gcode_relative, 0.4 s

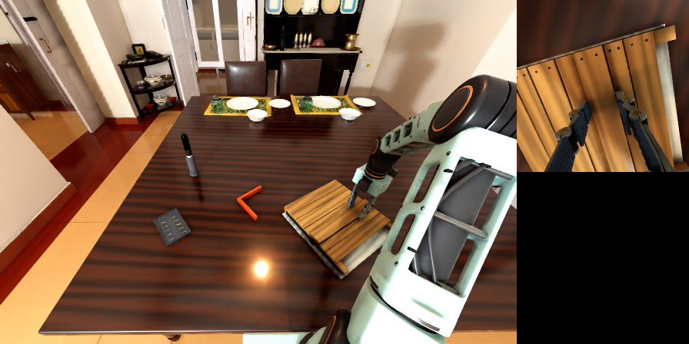R 499 -251 71, 0 0 -100, -85 -52 0, 43. Base. Camera 4 134 689, 75 -1 -66, -1 -100 0

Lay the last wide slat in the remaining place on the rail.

G91 G1 X-0.1 Y-0.3 Z-3.4 A0.0 B0.0 C0.0 S33.4
